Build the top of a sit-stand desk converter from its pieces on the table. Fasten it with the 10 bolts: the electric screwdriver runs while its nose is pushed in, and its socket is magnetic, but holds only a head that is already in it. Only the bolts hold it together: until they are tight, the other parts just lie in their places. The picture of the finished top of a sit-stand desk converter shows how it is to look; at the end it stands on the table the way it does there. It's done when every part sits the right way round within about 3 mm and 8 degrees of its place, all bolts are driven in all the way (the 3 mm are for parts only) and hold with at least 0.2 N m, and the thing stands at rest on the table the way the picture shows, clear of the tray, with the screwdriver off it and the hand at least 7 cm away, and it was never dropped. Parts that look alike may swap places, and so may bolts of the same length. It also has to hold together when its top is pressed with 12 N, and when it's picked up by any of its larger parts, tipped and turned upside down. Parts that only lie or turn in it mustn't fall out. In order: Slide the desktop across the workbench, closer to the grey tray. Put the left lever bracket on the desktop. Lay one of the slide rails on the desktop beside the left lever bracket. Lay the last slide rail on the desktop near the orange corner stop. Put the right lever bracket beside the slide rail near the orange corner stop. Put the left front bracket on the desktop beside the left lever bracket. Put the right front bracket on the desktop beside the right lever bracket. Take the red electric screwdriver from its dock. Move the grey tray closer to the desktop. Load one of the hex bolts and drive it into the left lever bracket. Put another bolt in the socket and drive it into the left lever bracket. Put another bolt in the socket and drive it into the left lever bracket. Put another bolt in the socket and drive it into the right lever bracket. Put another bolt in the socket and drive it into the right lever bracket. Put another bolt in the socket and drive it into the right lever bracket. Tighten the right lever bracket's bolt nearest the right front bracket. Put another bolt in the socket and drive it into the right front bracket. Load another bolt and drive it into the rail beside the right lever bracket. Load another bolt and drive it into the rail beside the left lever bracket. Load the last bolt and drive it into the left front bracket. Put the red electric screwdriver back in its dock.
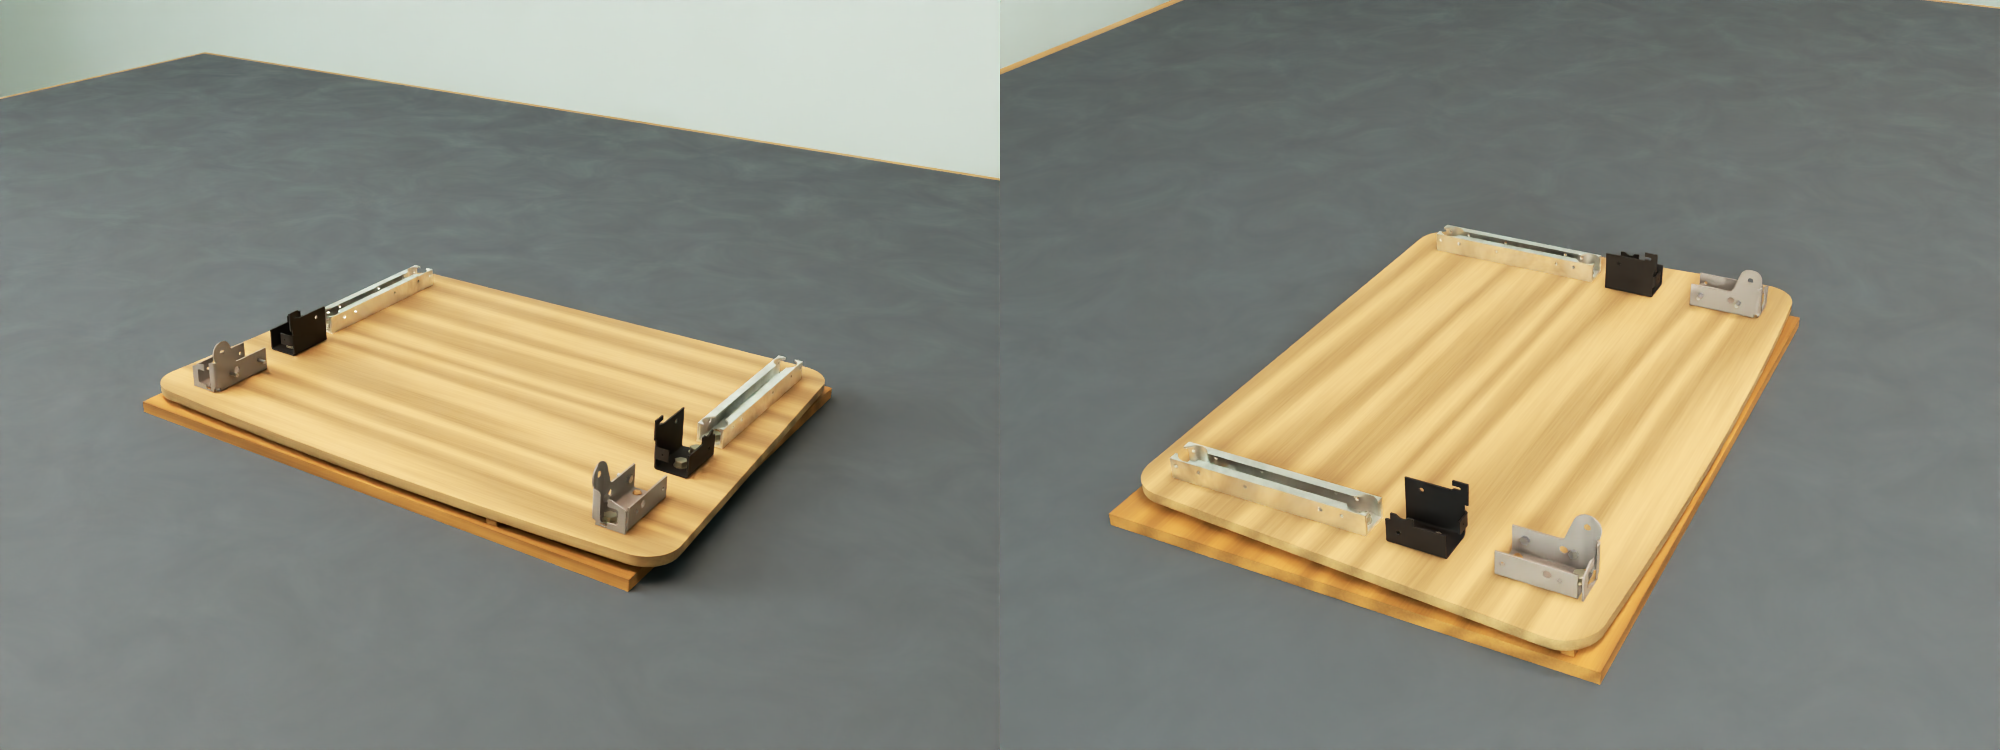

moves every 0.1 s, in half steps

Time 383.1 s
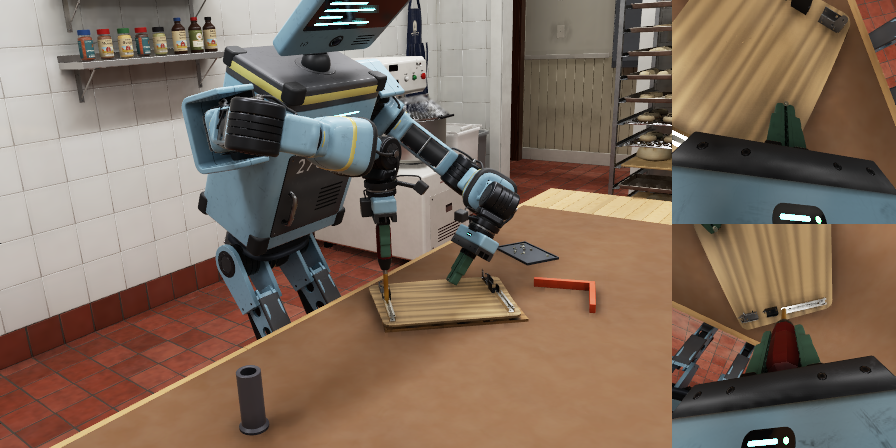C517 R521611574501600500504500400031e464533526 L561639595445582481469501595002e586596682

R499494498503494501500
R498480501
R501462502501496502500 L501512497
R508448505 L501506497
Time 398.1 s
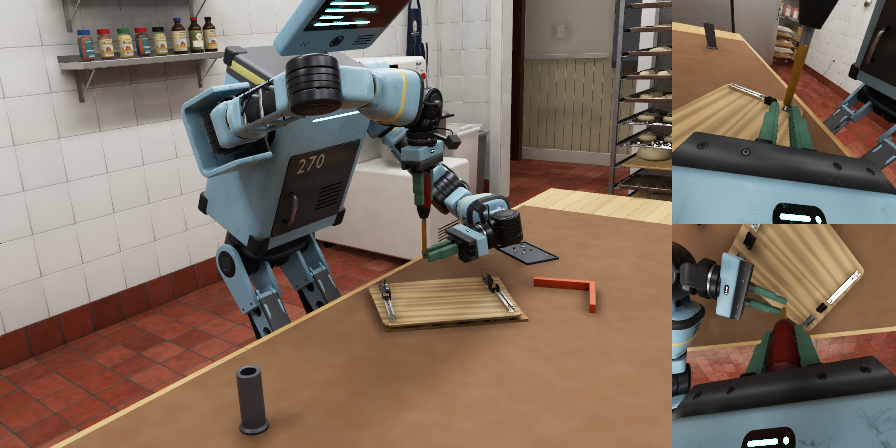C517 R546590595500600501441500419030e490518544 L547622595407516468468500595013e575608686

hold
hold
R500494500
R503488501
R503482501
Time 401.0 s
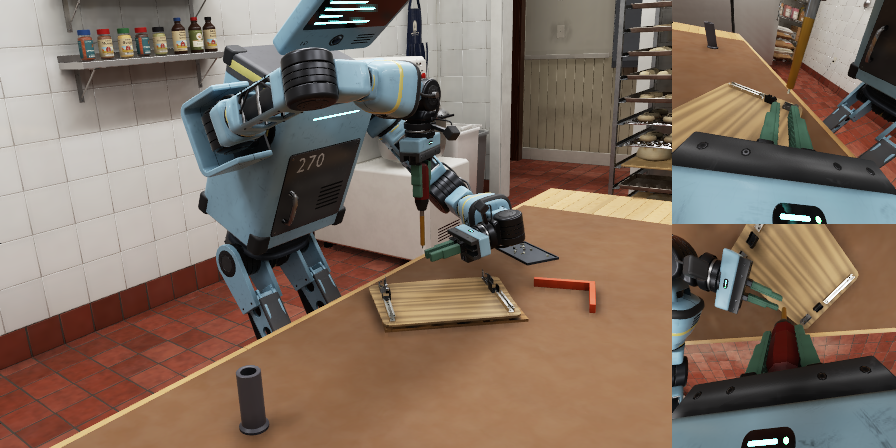C517 R544586594500600500447501415030e488516544 L549622596406516469468500595013e575608686

R449522474500462500500 L538502520491508488500
R435530465500452500500e446518459 L546504531483514479500
R429534461500448500500 L550506541475522469503e533478509
R431534465500450500500 L552508546468530461500
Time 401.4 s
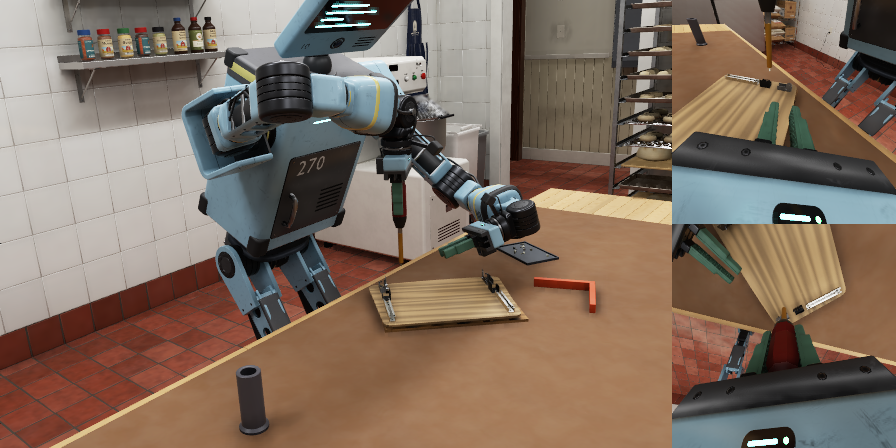C517 R532593587500600501477501403030e477520535 L557624602407527476480516597016e581605687

R441530469500456500500 L557504547462536457496
R457536478501468502500 L552516551465542458500
R475526486498480501500 L555508549465546458500e537460507
R487518494498490501500 L556508551466550462500e545446511
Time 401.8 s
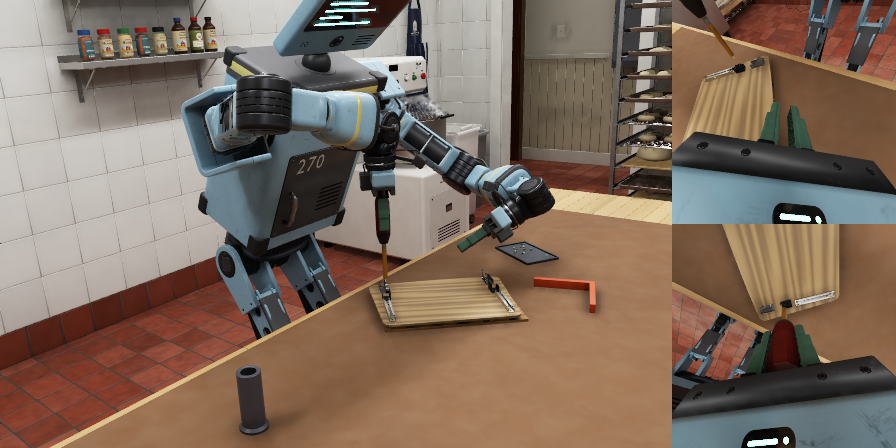C517 R522600582500600500503500400030e468524530 L571625614417555495524545586012e588596689

R496508500 L557506553467552464500e544442515
R500502500 L558508551467552465500e538446522
L558512551467554465500
L557514549467552464500
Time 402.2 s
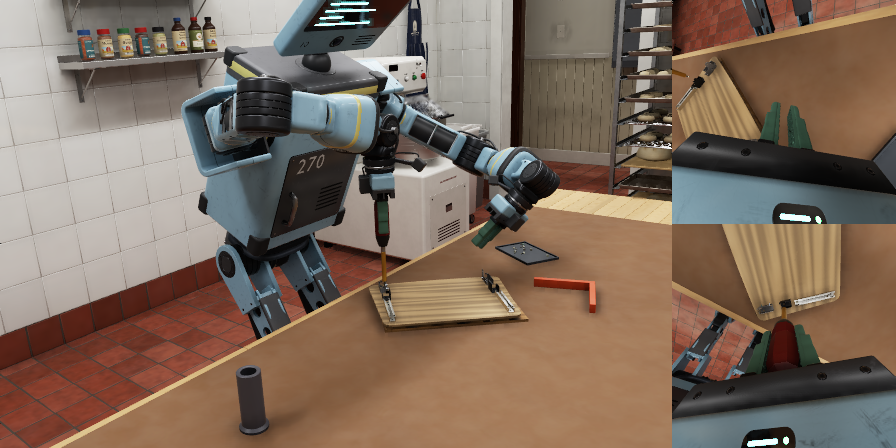C517 R521601582500600500504500400030e468525529 L584627626436576508567551554012e596585694

L557514547465550464500
L558518544465550464500
L560520543467552464500
L558518544470552462500
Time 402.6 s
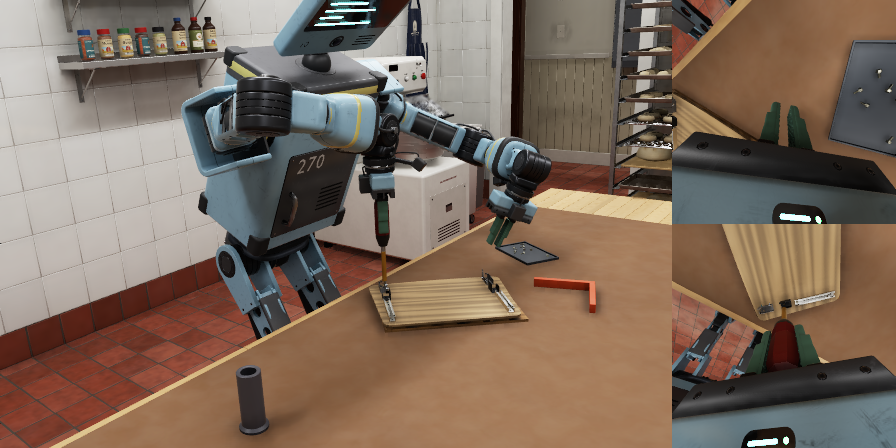C517 R522601582500600500503500400030e468525529 L597631636463593506593536510012e598581705

L560518543474554461500e504472561
L557518542481554462500
L554518539486550465500
L544520530489540472500e492496541
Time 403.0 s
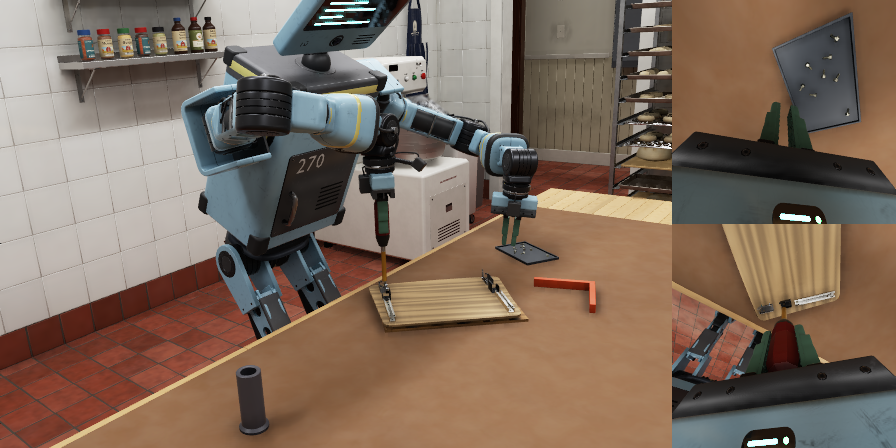C517 R522601582500600500503500400030e468525529 L609635645492600502595508469012e599576718

L534516521494530479500
L520512514498518488500
L508508503498506494500
hold
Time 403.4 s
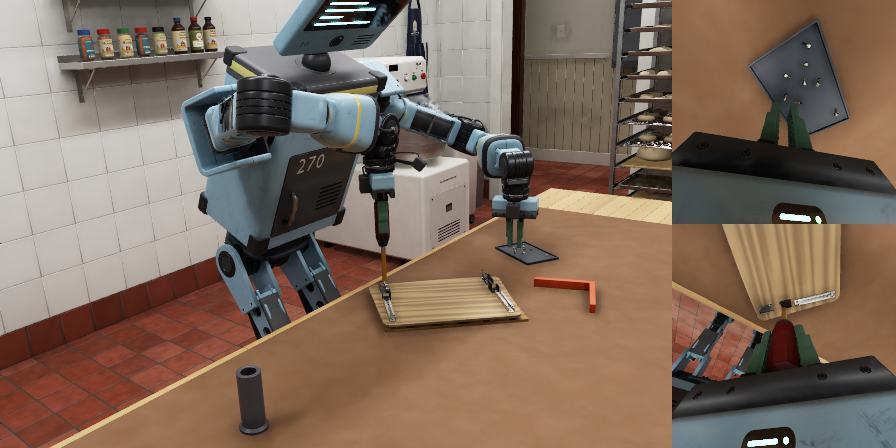C517 R522601582500600500503500400030e468525529 L613638647500600500591500458012e598576722

hold
hold
hold
hold
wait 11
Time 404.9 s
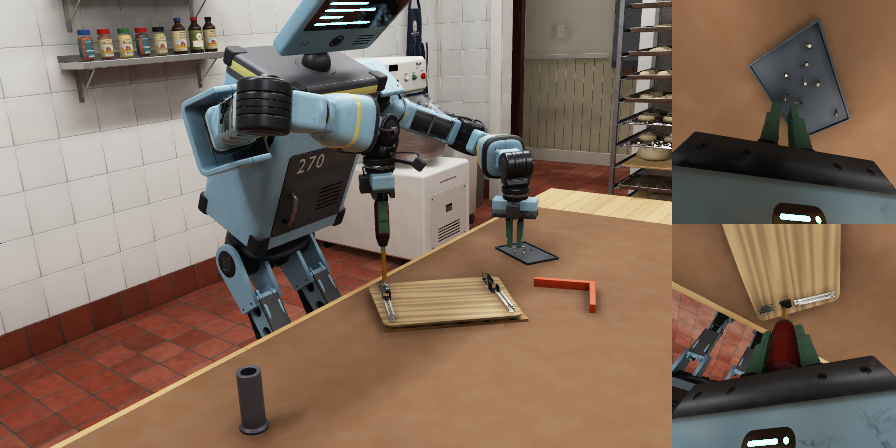C517 R522601582500600500503500400030e468525529 L613638647500600500591500459012e598576722

hold
hold
hold
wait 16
L501502504
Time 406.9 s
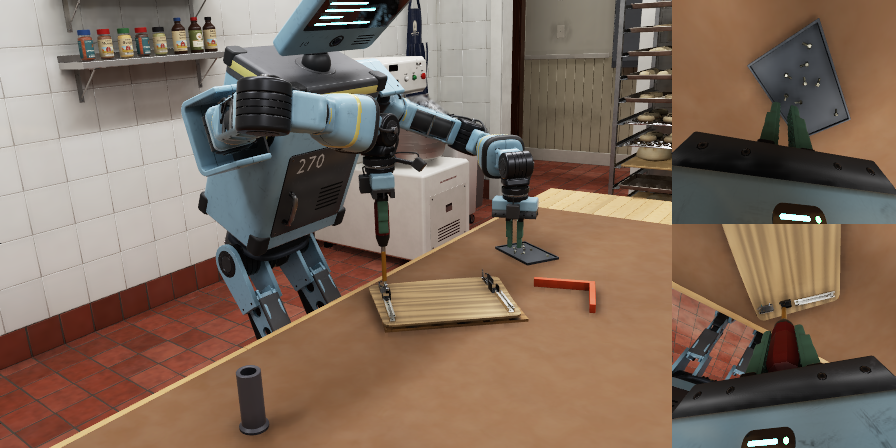C517 R522601582500600500503500400030e468525529 L613638647500600500591500459012e598576722

L503504507
L504506511
L506508515500502500500
L506510517
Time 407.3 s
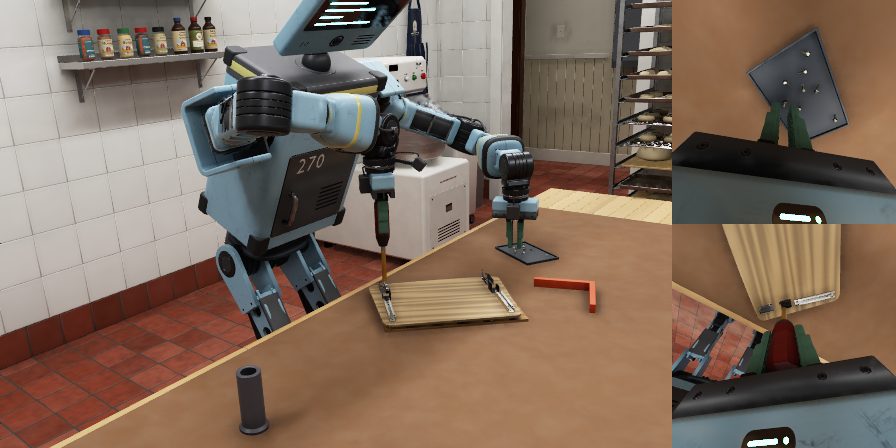C517 R522601582500600500503500400030e468525529 L613639649500600500591500459012e597576724

L506512515
L504514511
L503516507
L501514504
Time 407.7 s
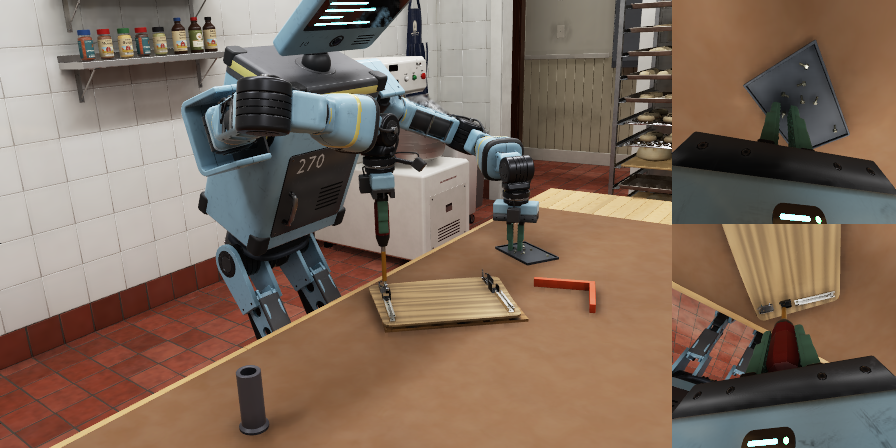C517 R522601582500600500503500400030e468525529 L615642652500600500591500458012e596576726

L500508500
L499504498
L500502500500502500488
hold
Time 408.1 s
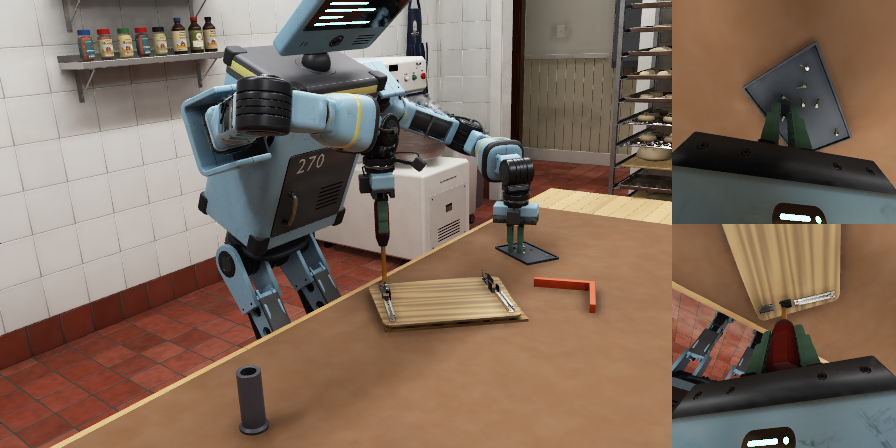C517 R521601582500600500503500400030e468525529 L614643652500600500590500457007e596576726

L502502499500500500500
hold
hold
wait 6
L502498499
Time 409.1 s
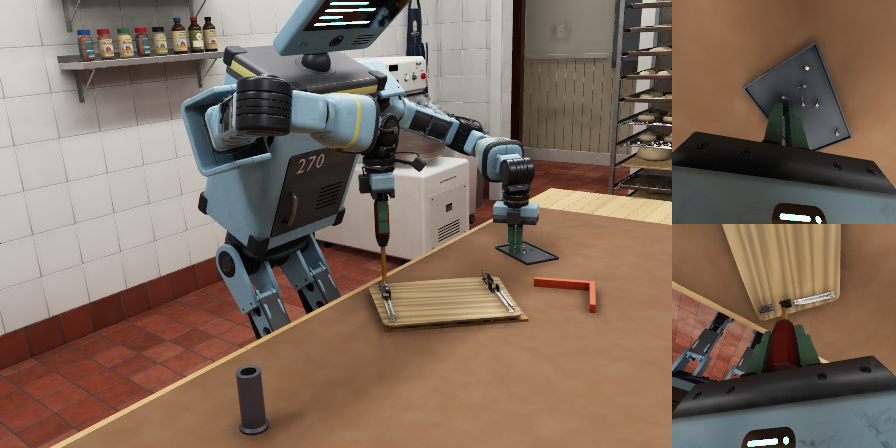C517 R521601582500600500503500400030e468525529 L615643652500600500590500457006e596576726

L502496499
L507490497
L515488494
L525492488
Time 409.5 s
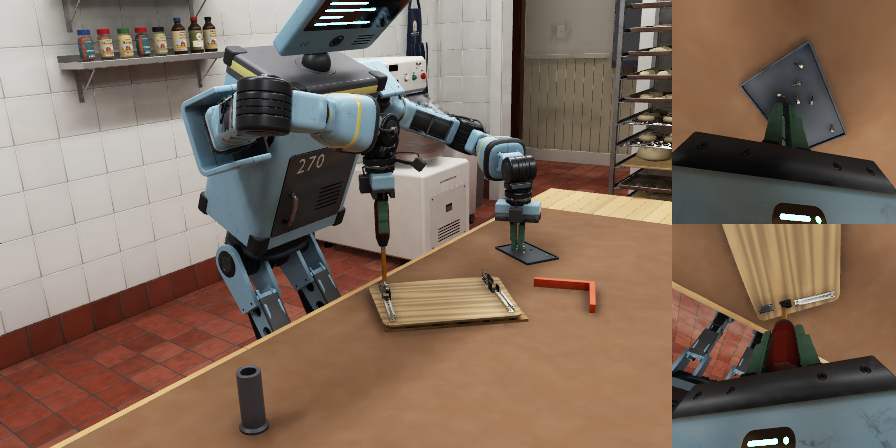C517 R522601582500600500503500400030e468525529 L616642651500600500590500457006e597576725

L537496484
L538500481
L535502484
L525506488
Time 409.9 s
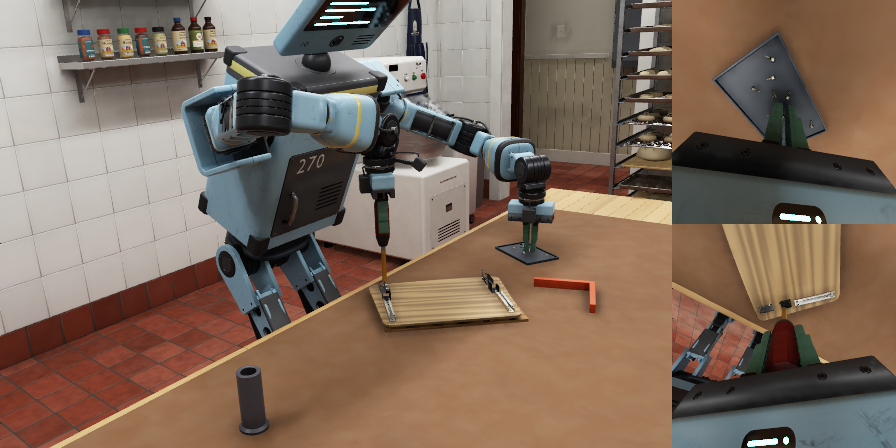C517 R522601582500600500503500400030e468525529 L624641648499600500590501457006e598577719

L515508494
L507510497
L502508499
hold
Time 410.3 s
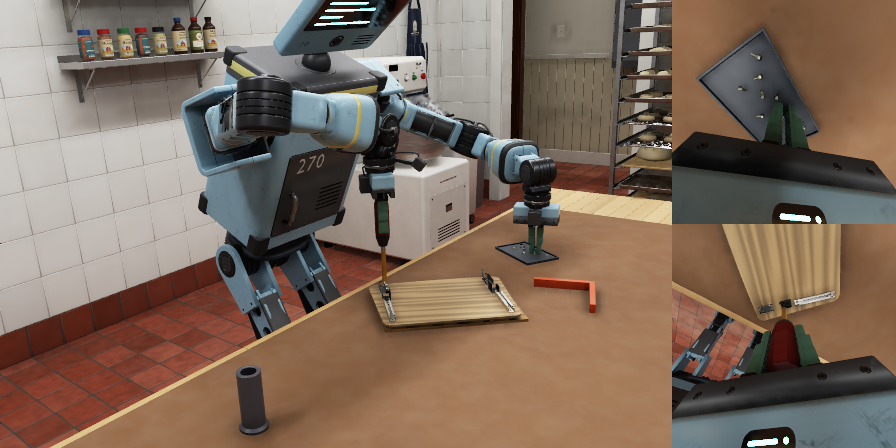C517 R522601582500600500503500400030e468525529 L626643647500600500590500457006e598578718

hold
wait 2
L500500500500500500514
L500500500500500500505
hold
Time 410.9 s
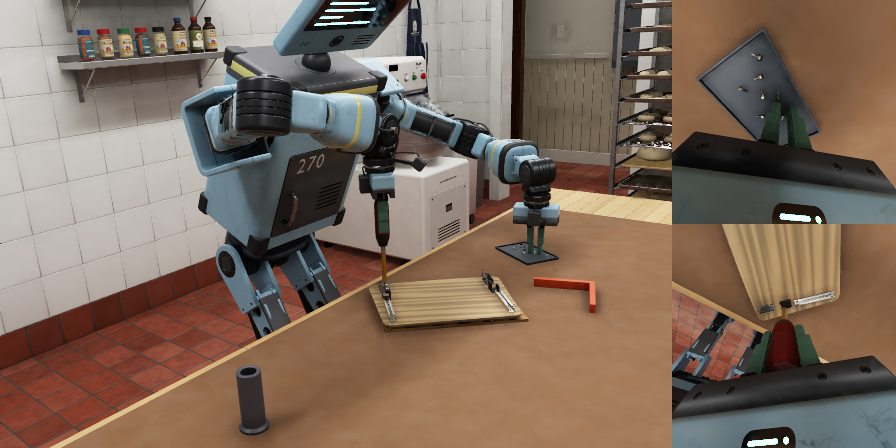C517 R522601582500600500503500400030e468525529 L626643647500600500590500457011e598578718

hold
hold
hold
L500496500
L499492496
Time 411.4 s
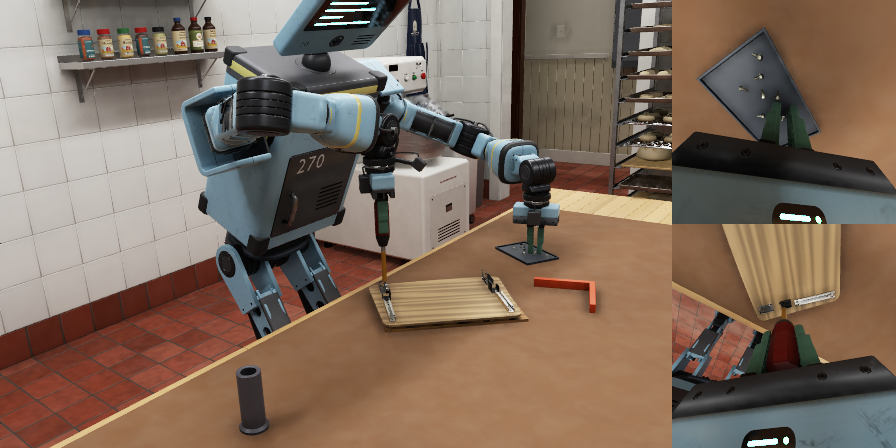C517 R522601582500600500503500400030e468525529 L626643647500600500590500457011e598578718

L496488495500498500503
L494484490500500500503
L493482488500500500497
L492484486
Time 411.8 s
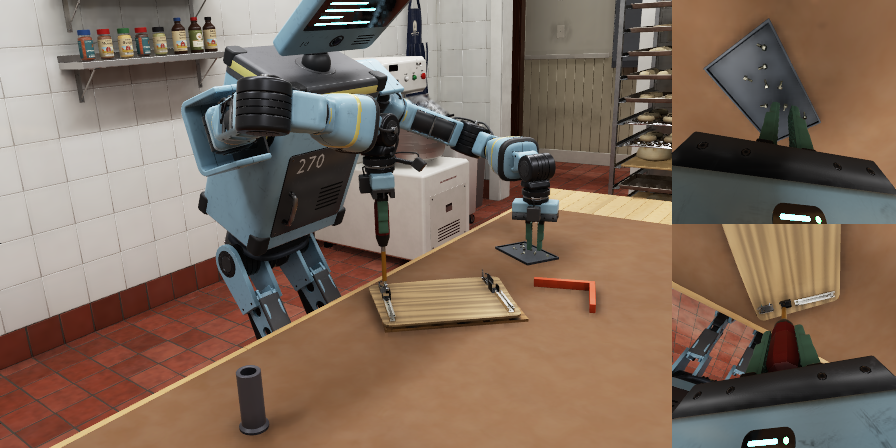C517 R522601582500600500503500400030e468525529 L625639645500600500591500458014e599577717

L494488483
L497492486
L497496493500500500504
hold
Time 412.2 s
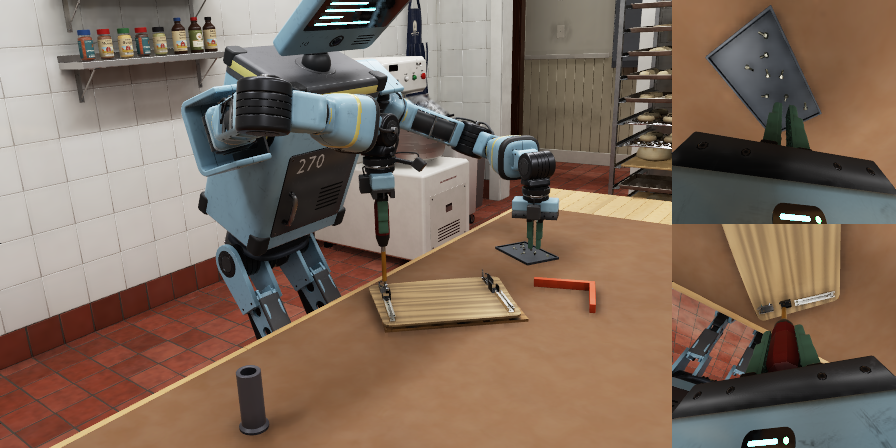C517 R522601582500600500503500400030e468525529 L624638642500600500591500458008e599577715

hold
hold
hold
hold
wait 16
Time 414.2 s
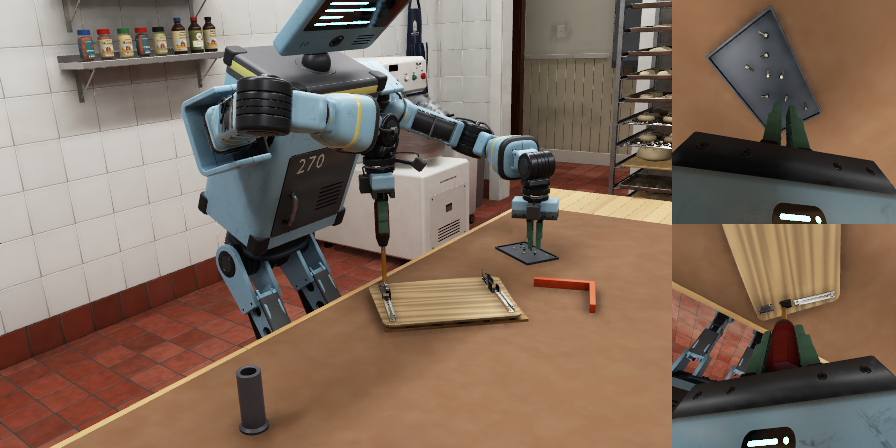C517 R522601582500600500503500400030e468525529 L624638642500600500591500458008e599577715

hold
hold
hold
hold
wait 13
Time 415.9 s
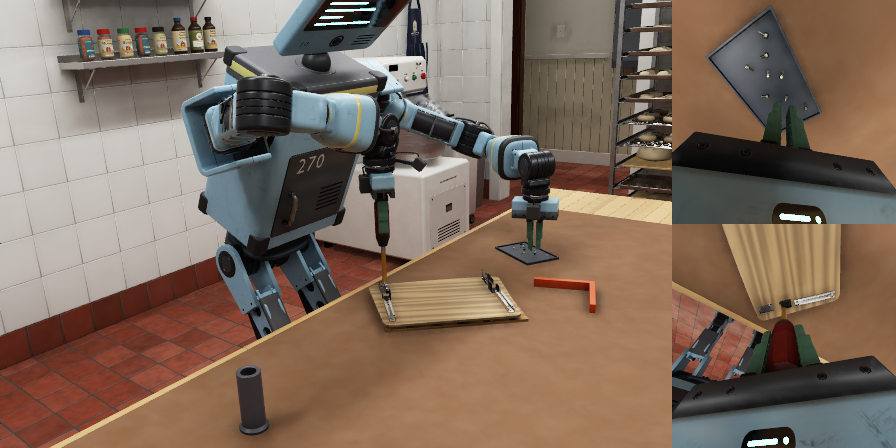C517 R522601582500600500503500400030e468525529 L624638642500600500591500458008e599577715

hold
hold
hold
hold
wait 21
